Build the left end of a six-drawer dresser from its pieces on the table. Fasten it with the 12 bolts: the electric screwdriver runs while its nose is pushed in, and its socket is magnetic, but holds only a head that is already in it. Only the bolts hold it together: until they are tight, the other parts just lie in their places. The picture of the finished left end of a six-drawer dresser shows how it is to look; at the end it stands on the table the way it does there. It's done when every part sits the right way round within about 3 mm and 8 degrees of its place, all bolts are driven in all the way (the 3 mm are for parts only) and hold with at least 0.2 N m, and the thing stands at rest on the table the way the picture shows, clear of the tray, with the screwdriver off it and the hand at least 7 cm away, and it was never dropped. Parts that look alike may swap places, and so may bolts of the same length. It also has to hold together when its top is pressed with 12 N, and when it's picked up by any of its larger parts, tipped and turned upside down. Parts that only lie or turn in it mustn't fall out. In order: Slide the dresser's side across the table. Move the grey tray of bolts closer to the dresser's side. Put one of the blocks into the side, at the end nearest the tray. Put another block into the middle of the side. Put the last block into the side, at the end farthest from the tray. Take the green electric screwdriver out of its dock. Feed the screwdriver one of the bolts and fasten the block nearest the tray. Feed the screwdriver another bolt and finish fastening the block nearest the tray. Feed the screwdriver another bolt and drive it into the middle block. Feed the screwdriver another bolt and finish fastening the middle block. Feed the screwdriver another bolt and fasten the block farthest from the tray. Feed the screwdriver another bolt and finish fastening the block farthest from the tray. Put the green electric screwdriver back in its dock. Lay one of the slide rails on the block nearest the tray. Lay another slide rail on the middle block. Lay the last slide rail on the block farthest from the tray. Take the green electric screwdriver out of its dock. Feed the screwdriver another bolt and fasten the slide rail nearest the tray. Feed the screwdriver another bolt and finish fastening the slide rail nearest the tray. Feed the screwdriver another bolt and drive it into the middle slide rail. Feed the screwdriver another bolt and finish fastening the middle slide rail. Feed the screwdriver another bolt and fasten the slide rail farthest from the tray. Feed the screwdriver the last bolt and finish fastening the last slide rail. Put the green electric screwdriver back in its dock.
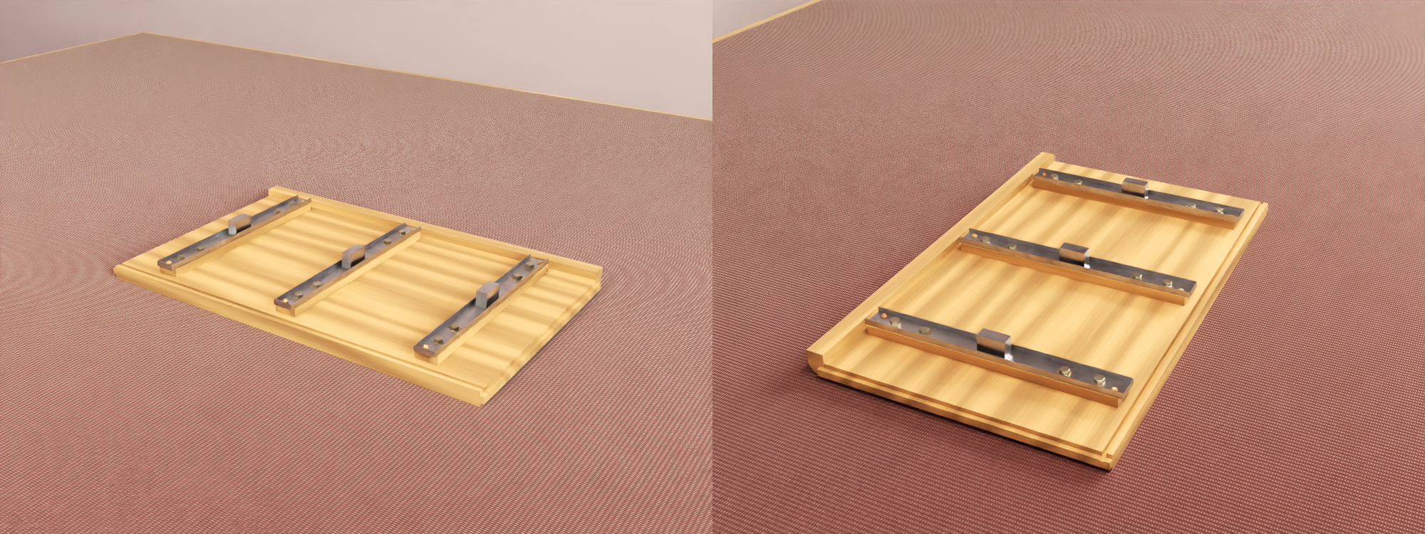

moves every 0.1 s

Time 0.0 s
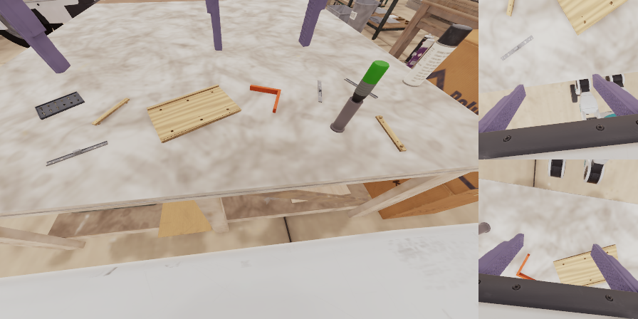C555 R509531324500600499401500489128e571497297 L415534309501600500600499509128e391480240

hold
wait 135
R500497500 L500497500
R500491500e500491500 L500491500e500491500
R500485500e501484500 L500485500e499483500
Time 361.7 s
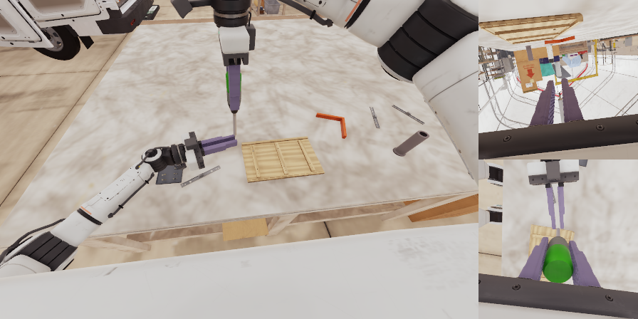C555 R497573343499600501485499599038e561523308 L497612342593506537463499593013e402596252

L500507499
L500504499500500501496
L500501500
hold
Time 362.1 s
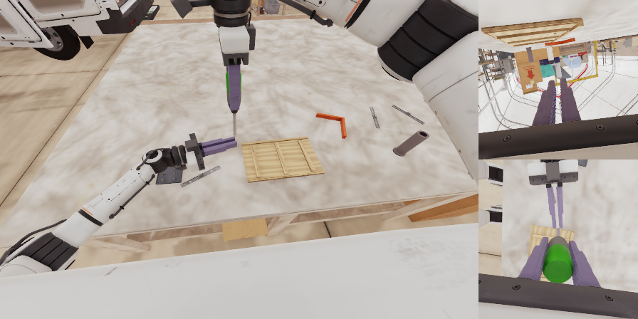C555 R497573343499600501485499599038e561523308 L497613342593507537463498593009e403597252

hold
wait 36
R501500499 L499500499
R503502498 L497500499
R506505497 L496499498498500499500
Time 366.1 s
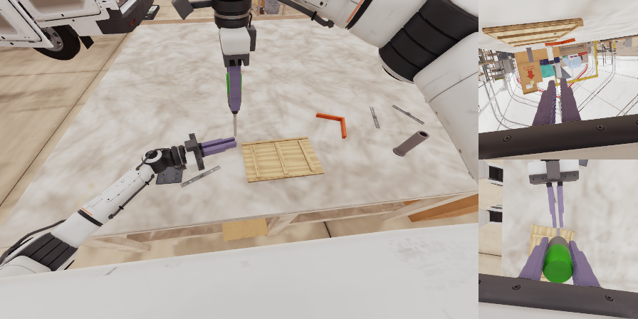C555 R498574343499600501485499599038e562524308 L497613342593507537463498593009e402596252

R510510494 L496497495493501499500e489491502
R515514490 L497496491486503500500
R519518488 L499495489477505501500
R521520486 L502497487469505502500
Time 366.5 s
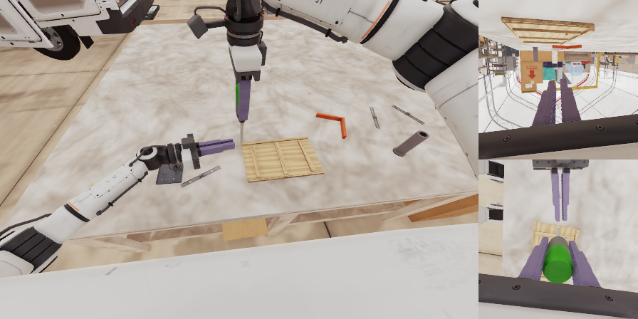C555 R504580339499600502485498599038e571528308 L496611339594514531467519592009e396590255

R523522485 L504500486463504504500
R523523485499501500500 L503503486460502506500
R521521487 L499507489460498508500
R519519488 L494511491461495510500
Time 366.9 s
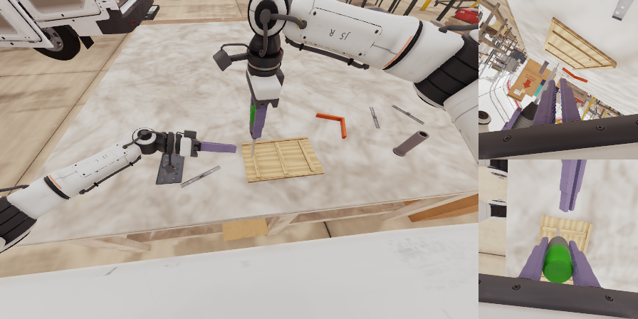C555 R514591333498600501486499599038e583534306 L497612333592536514465565568009e391576265

R515517490 L490514492462493513500
R511514492 L486515494464489515500
R506509495499500500500 L482516496466486516500
R501505497 L478516498467483517500
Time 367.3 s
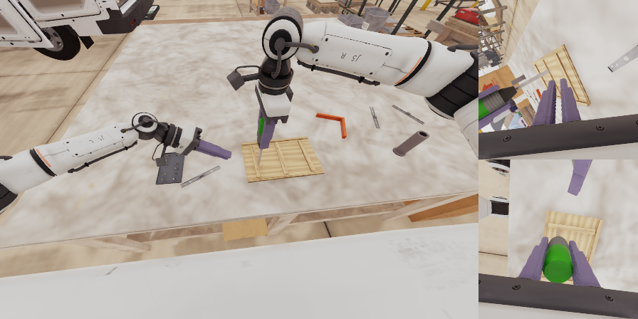C555 R519598329498600500486499599038e589537304 L491619331581559501442579518009e390562273

R500502499 L474515501469479519500
R500501500 L470514503471476520500
L466513504473473520500
L463512506476470521500
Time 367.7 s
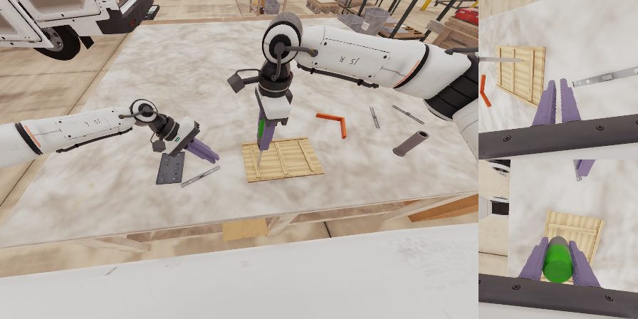C555 R519599329498600500486500599038e589538304 L478626333561579496426555461009e392550278

L460510509479468522500
L458508510481466522500
L456507510485464521500e509473509
L455507511489463521500
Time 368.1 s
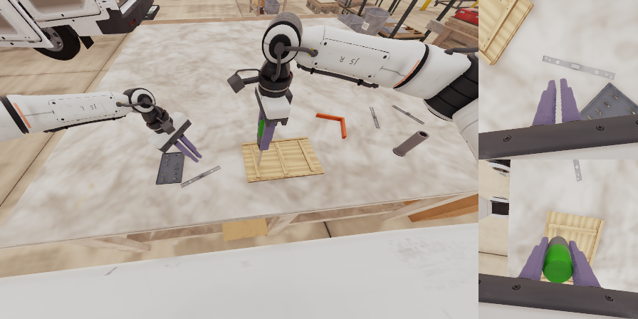C555 R519599329498600500486500599038e589538304 L458631338534594496448515416009e395539282

L456506513492464520500
L458505513494465518500
L464503511497469515500
L471502508499476513500
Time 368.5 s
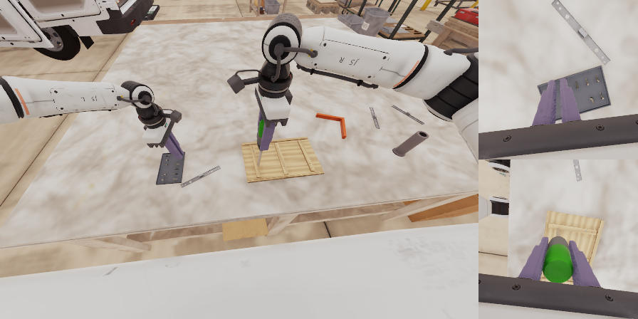C555 R519599329498600500486500599038e589538304 L439633344509600498496498400009e399532285

L480501506500483509500
L489501504500490505500
L495501502500496502500
L499500500500499501500
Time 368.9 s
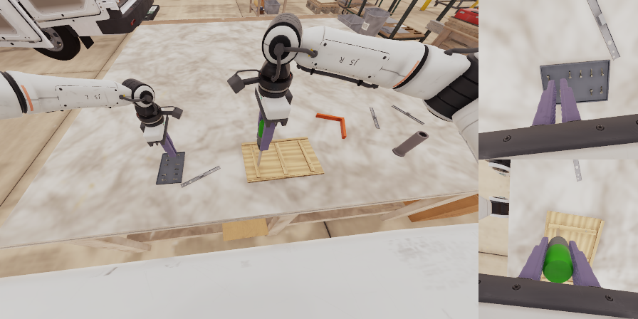C555 R519599329498600500486500599038e589538304 L433634346501600499514499401009e401531286

hold
R500499500
L500500500
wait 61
R500501500
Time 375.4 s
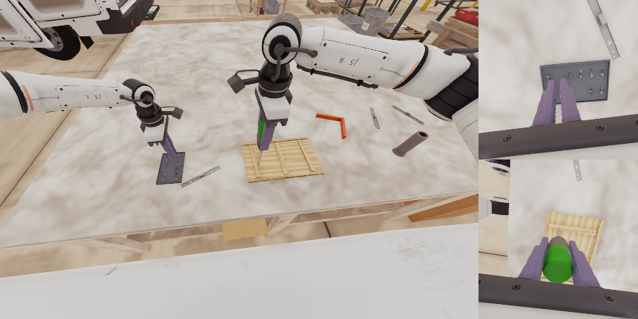C555 R519599329498600500486500599038e589538304 L433633346500600499514499401009e401531286

R500505501
R500509502
R500511502
R500509501
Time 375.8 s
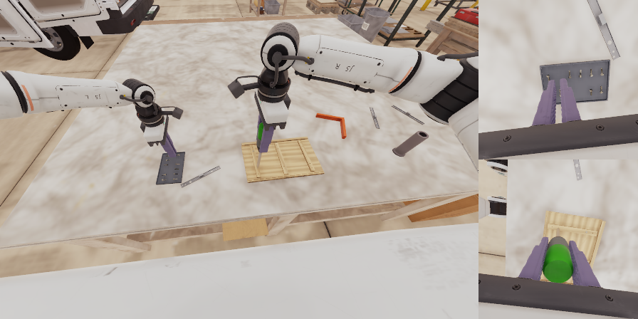C555 R519603330498600500486500599038e589540304 L433633345500600499514499401009e401531286

R500505500
R500503500
R500503500
R500502500
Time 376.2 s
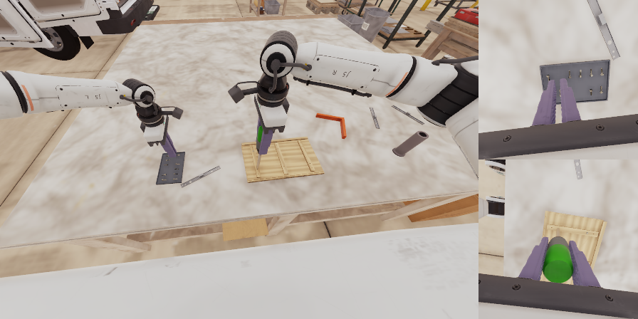C555 R519605330498600500486500599038e589541304 L433633346500600499514499401009e401531286

R500501500
hold
R500502500
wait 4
R500501500
hold
R500500500
hold
hold
R500501501
hold
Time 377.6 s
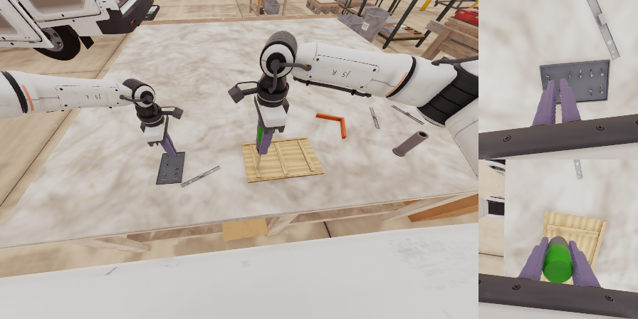C555 R519605330498600500486500599038e589541304 L433633346500600499514499401009e401531286

hold
R500499500
R500499500
hold
hold
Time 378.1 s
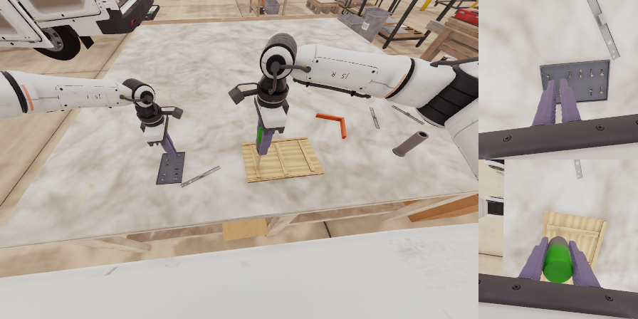C555 R519606330498600500486500599038e589541304 L433633346500600499514499401009e401531286

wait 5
R500502499
R500505499
R500505499
R500505499
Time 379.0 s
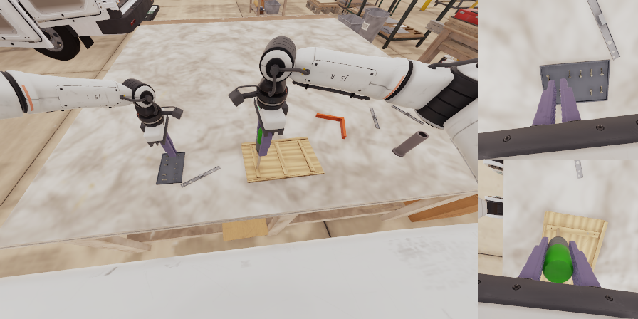C555 R519607330498600500486499599038e589542304 L433633346500600499514499401009e401531286

hold
hold
hold
R501504499
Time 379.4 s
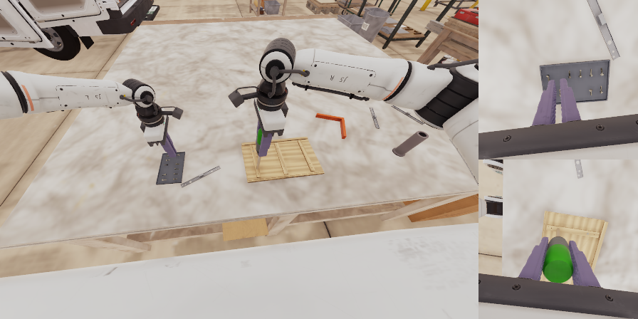C555 R519608330499600501486499599038e589542304 L433633346500600499514499401009e401531286

hold
R500503500500500500500
hold
hold
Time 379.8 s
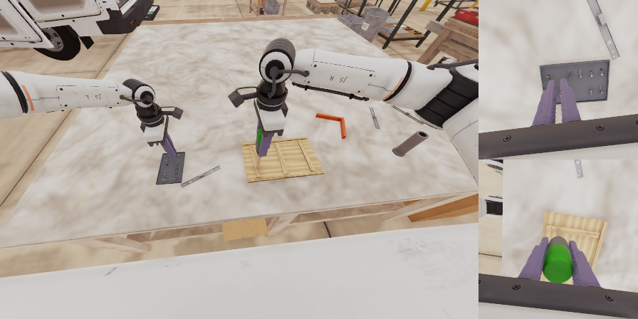C555 R519608330499600501486499599038e589542304 L433633346500600499514499401009e401531286

hold
hold
Re501511499
hold
